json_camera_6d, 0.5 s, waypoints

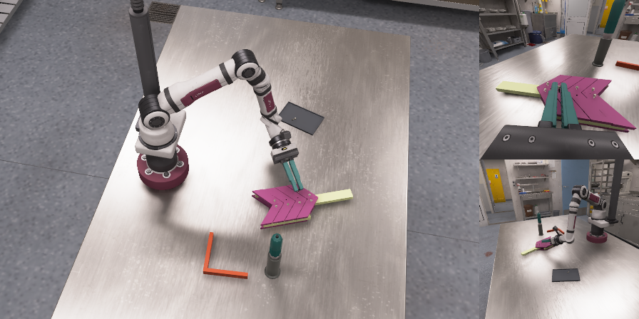R 184 87 1748, 33 91 -26, -94 31 -14, 6. Camera 1514, 1 -60 -80
{"arm": {"position": [0.184, 0.087, 1.748], "rotation": [0.044, -0.293, -0.955, -0.942, 0.307, -0.138], "gripper": 0.006}}

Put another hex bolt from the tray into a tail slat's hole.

{"arm": {"position": [0.183, 0.099, 1.748], "rotation": [-0.009, -0.322, -0.947, -0.939, 0.327, -0.102], "gripper": 0.000}}
